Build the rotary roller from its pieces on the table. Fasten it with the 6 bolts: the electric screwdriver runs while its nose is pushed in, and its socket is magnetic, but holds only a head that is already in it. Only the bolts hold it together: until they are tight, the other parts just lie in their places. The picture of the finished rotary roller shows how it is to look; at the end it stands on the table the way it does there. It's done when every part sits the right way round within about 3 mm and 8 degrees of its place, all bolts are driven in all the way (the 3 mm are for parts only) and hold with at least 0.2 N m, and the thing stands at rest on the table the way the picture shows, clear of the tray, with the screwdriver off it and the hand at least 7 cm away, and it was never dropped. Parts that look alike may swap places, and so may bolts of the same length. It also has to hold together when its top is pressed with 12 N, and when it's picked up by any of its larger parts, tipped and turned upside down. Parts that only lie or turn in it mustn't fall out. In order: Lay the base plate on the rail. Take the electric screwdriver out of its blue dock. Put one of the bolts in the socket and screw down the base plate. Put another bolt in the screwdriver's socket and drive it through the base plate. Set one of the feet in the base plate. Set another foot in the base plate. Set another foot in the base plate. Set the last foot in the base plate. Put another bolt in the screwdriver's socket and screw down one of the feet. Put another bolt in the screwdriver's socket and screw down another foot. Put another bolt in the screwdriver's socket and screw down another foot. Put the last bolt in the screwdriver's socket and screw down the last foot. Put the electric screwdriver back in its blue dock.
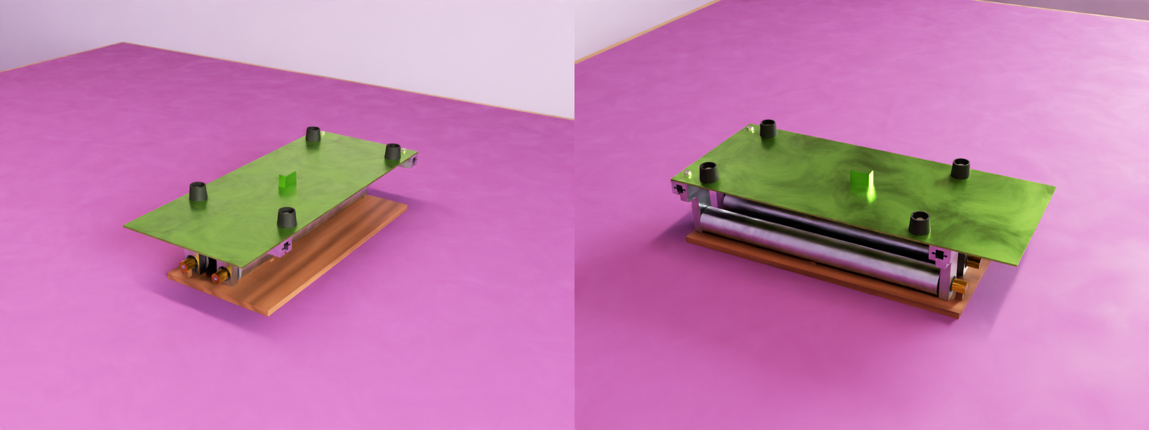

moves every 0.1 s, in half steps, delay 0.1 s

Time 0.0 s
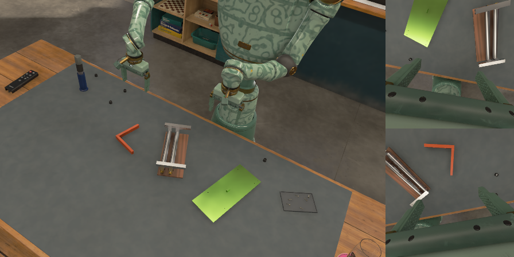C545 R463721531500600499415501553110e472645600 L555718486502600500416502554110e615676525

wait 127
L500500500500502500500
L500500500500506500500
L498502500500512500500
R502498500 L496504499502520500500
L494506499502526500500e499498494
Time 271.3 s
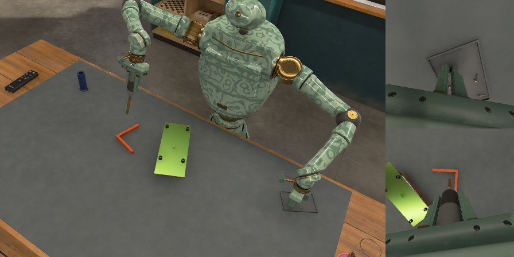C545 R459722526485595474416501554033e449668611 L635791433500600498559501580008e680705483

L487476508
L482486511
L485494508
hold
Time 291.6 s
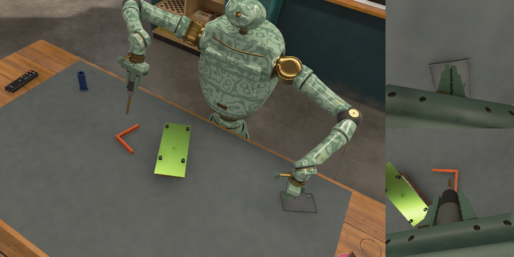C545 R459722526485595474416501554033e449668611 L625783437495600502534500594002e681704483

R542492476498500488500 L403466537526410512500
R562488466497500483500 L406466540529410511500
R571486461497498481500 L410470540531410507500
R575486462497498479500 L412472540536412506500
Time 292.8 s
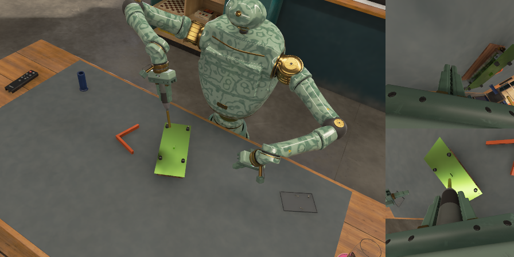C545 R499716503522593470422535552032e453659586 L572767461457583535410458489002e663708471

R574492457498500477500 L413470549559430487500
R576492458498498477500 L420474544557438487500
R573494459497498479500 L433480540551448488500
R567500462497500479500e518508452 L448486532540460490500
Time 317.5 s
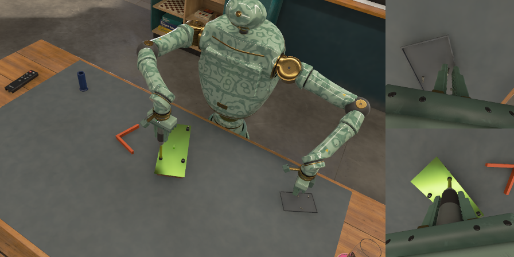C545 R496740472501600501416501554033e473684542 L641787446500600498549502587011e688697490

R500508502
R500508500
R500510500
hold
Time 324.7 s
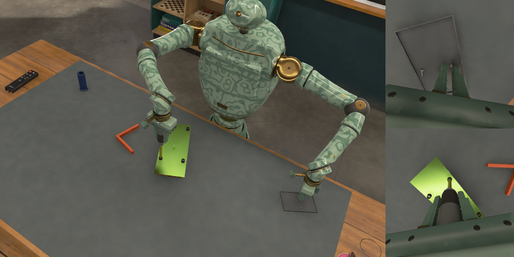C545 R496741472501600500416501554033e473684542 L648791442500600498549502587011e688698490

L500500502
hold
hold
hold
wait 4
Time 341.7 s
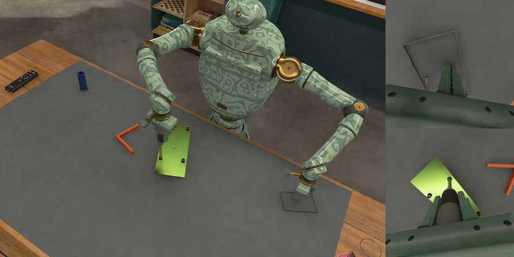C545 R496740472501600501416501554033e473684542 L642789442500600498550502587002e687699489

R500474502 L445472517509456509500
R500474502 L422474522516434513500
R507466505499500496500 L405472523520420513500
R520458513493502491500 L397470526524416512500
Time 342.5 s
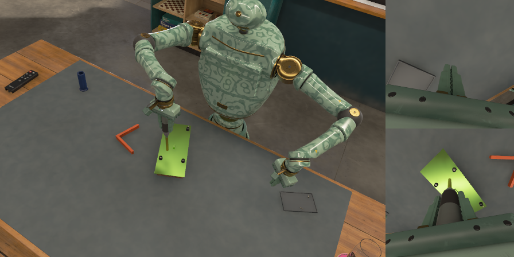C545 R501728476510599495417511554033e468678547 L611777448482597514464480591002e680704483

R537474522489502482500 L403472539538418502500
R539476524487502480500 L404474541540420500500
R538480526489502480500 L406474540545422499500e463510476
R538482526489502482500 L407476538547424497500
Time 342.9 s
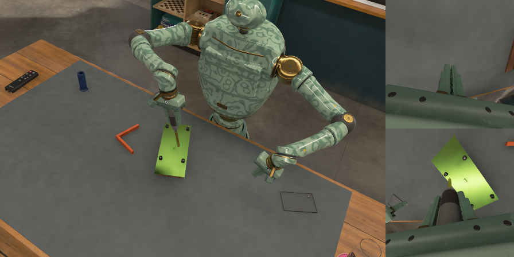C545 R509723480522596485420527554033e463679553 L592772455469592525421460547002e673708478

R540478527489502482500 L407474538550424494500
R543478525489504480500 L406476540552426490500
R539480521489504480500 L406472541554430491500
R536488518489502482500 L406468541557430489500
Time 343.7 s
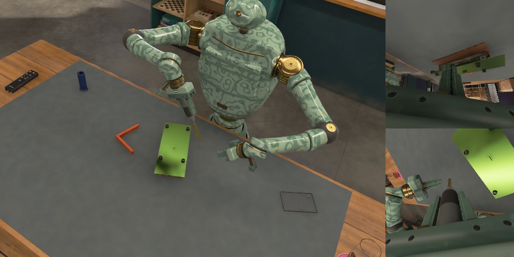C545 R523717488544585470432553551033e456684563 L555761473445571544426483435002e655713468

R523516498 L471492514521480495500
R519518497 L487496506
R515518494 L498498502502498500500
R513518492
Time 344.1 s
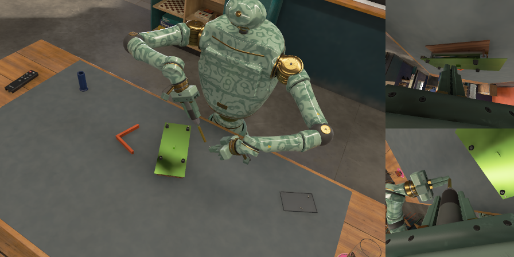C545 R528721488546583469433555550033e457687561 L548759477440566546438498422002e650714467

R509512493 L502500500
R504504499
hold
hold
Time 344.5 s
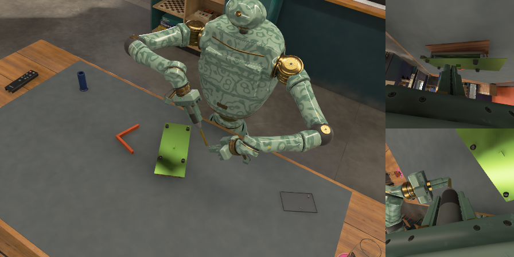C545 R530724486546583469433555550033e458689559 L548759477440566546438498422002e650714467

hold
hold
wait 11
R506500503
R513502506
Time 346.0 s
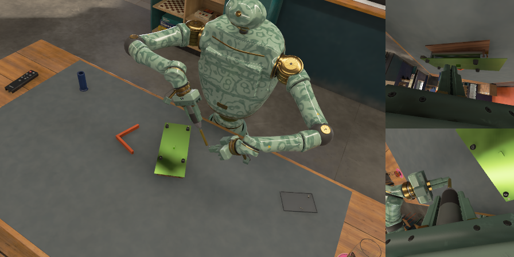C545 R530724486546583469433555550033e458689559 L548759477440566546438498422002e650714467

R517504507
R513506504
R506506501
hold
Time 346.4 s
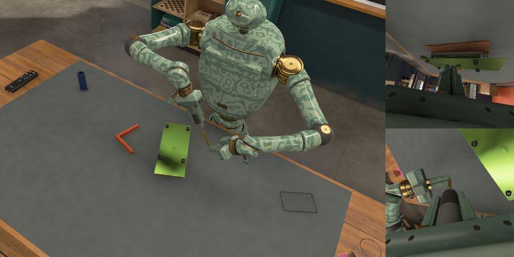C545 R533725487546583469433555550033e458689558 L548759477440566546438498422002e650714467

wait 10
R502500500
hold
R504502501
R504502501496494501500
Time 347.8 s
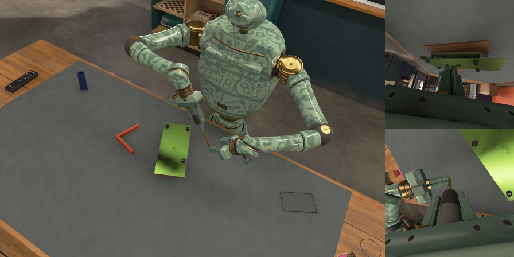C545 R533726487546583469433555550033e458690558 L548759477440566546438498422002e650714467

R504502501487474508500 L500496502
R502500500477454517500
R504502501472446520500
R504502501470444521500 L500496502
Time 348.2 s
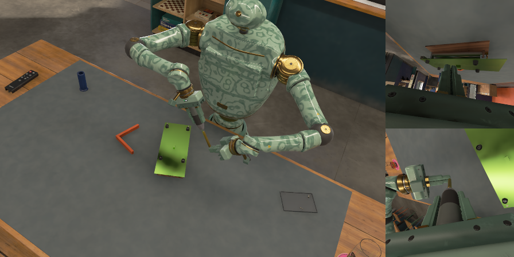C545 R533726487546583469423554533033e459691558 L548759477441566546438498422001e650713467

R502502500470446520500
R500500502477458515500
R500500502500498500500
R502500500520534487500
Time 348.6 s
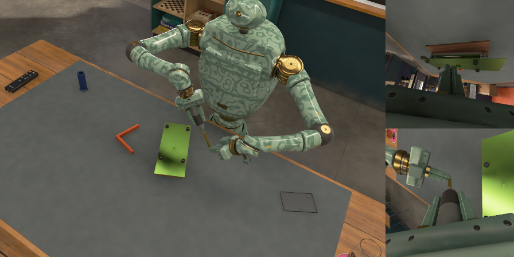C545 R534727488546584470411546493033e459695557 L548759477441566546438498422001e650713467

R502498500530554480500
R502498502530556479500
R500500502530556479500
R500500502530556479500
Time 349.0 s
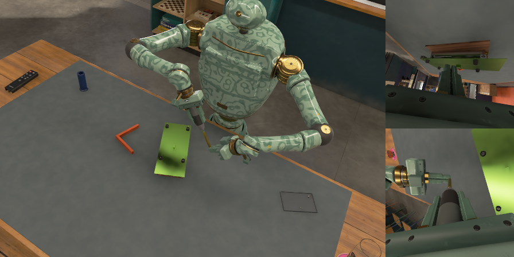C545 R534727487546583469421554529033e459692558 L548759477441566546438498422002e650713467

R502500502530556479500
R502498502525550482500
R502498500511522494500
R502498500498494502500
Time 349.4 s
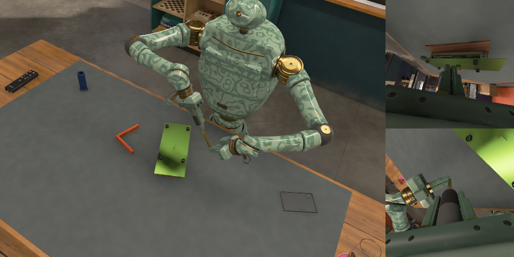C545 R533727486546583468448554566033e458688559 L548759477441566546438498422001e650713467

R502500500493488505500
hold
hold
hold
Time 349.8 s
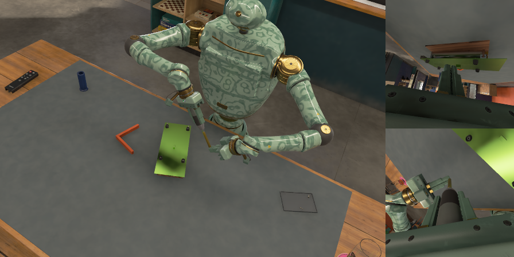C545 R533727486546583468445554563033e458689558 L548759477441566546438498422001e650713467

hold
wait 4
L500498502500500502517
hold
hold
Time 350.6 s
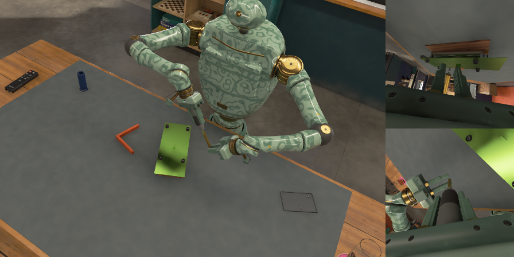C545 R533727486546583468445554563033e458689558 L548759477440566546438498422018e650713467

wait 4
R500496502
hold
hold
hold
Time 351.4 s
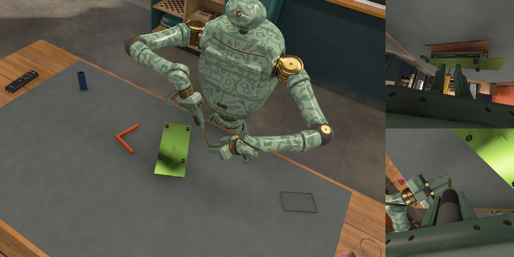C545 R533727486546583468445554563033e458689558 L548759477440566546438498422018e651714467

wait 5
L500500500
R498494502 L502504498
R495488503 L507512497
R493480507 L519516495493506503500
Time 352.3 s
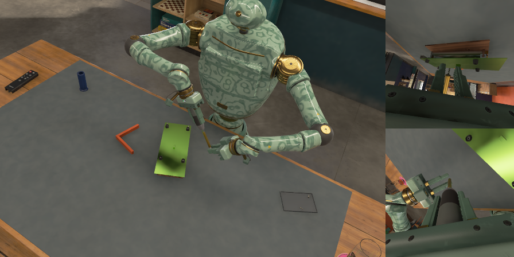C545 R533727486546583469445554563033e458689558 L548760477440566546438498422018e651714467

R492478509 L530516491483516507492
R486478502503498507500 L547512483465534515500
R476480486508494515500 L562510478448552520500
R467488466514486529500 L574510471438566522500
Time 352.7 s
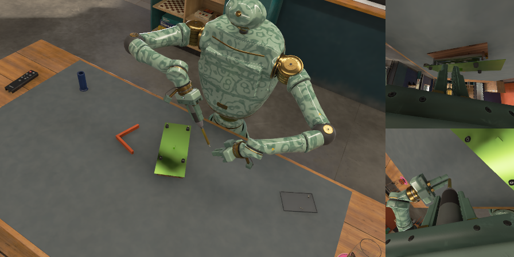C545 R531723487545584469444553564033e458686559 L553763474442568544429485431010e655714469

R462498447520482540500 L576510470437572524500
R462508437523478546500 L580510470440576523500
R466514434525478549500 L581512475440578521500
R474518445522480542500 L579512476442580519500
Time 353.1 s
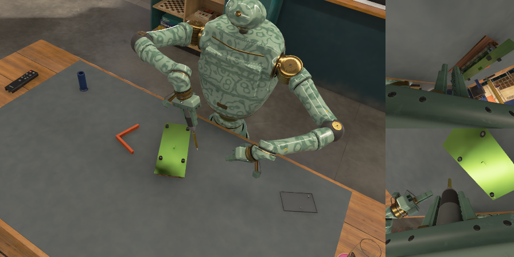C545 R524724478525596486426528561033e469677547 L568765467450578539414452486010e664712473

R480522458517484531500 L577512478444582519500
R484528475509490518500 L577512478446582518500
R490534488503496509500 L578512480449584514500
R494526497 L580510483451586512500
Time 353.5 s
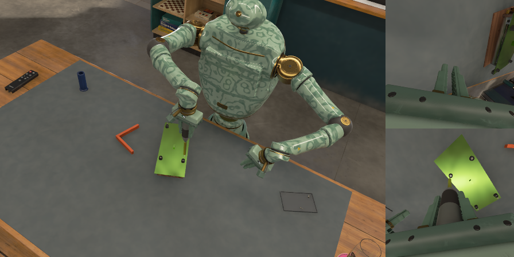C545 R520729469504600501416502554033e485676535 L584767461459586531433449554010e673709478

L581512485454588511500
L585516485456588509500
L587516488458590507500
L589516488461592506500
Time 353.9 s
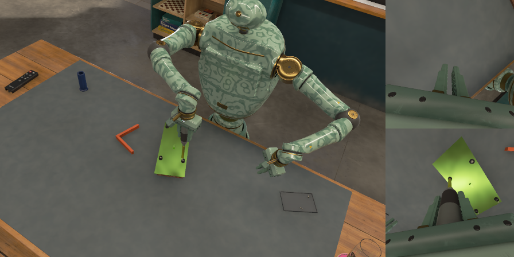C545 R519733468502600501416501554033e485678534 L600769458469592523485472595010e680705483

L587516488463594506500
L587516486465594502500
L590514482467596501500
L590514482470596499500
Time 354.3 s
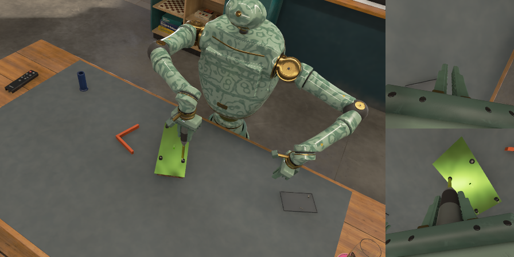C545 R519733468502600501416502554033e485678534 L618773457478597515550498587010e687698489

L592518484472596497500
L592518483475596494500
L592516481479596493500
L589516478481596491500
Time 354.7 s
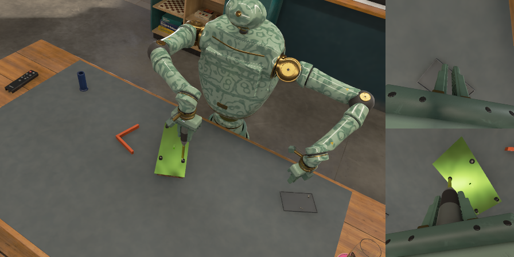C545 R519733468502600501416502554033e485678534 L637777454488599507593509534010e691690494

L580518479485590492500
L564518482487574492500e506496511
L551518488491556492500
L532526493495534495500
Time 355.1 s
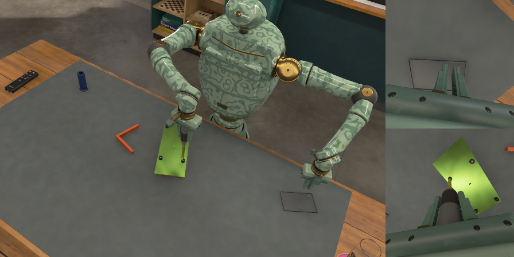C545 R519733468502600500416502554033e485678534 L655781450496600501596504472010e693686497

L521532497498514498500
R500498502 L510528500
hold
L500502500
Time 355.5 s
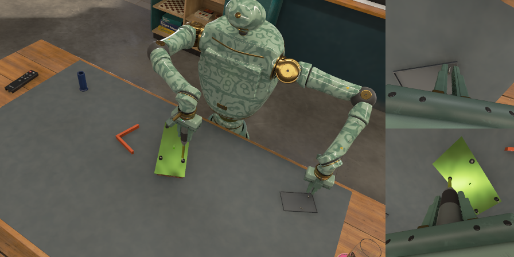C545 R519733468502600501416501554033e485678534 L660787449498600499590501457010e693688496

hold
hold
hold
hold
hold
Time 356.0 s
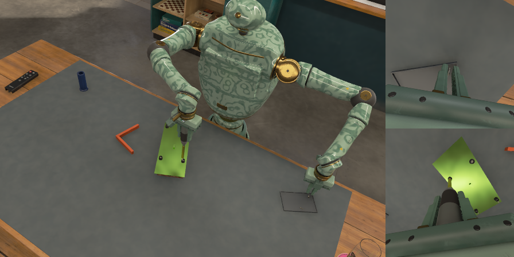C545 R519733468502600501416501554033e485678534 L660787449498600499591501457010e693689496

hold
hold
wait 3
R501500504
R503506509
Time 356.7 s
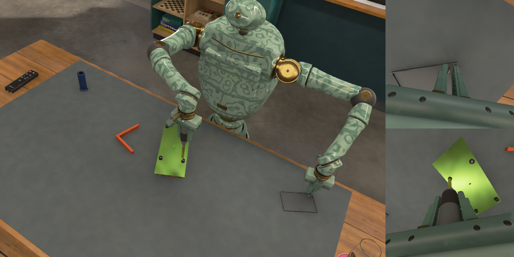C545 R519733468502600501416501554033e485678534 L660787449498600499591501457010e693689496

R504510511
R504510511
R505508509
R503504505
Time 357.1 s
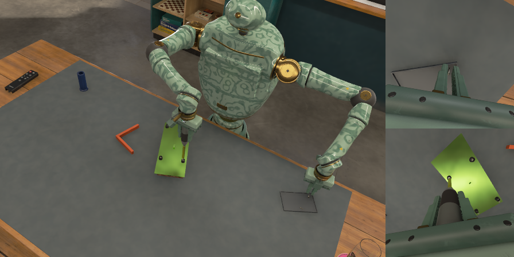C545 R520735470502600500416501554033e483679535 L660787449498600499591501458010e693689496

R502502502
R500500502
R500500502
R500500502
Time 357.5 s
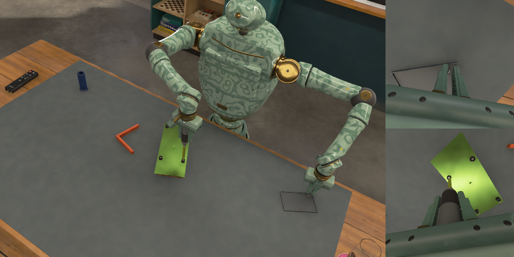C545 R520736470502600501416501554033e483680535 L660787449498600499591501458010e693689496

R500502502
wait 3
R500500500
hold
hold
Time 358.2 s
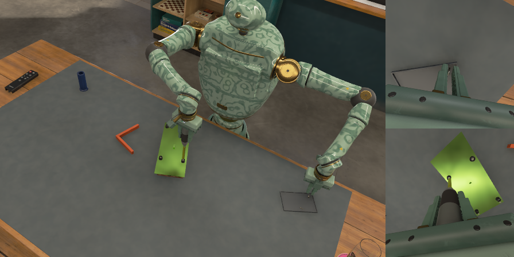C545 R520737470502600500416502554033e483680535 L660787449498600499591501458010e693689496

hold
hold
hold
hold
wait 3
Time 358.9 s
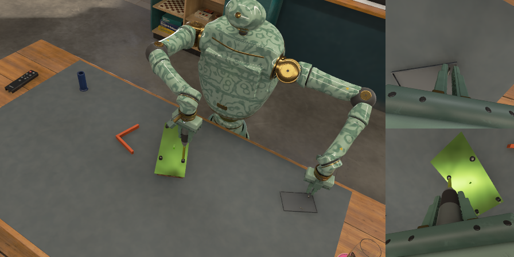C545 R520737470502600501416501554033e483680535 L660787449498600499591501457010e693689496

hold
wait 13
R500494500
R500494498
hold
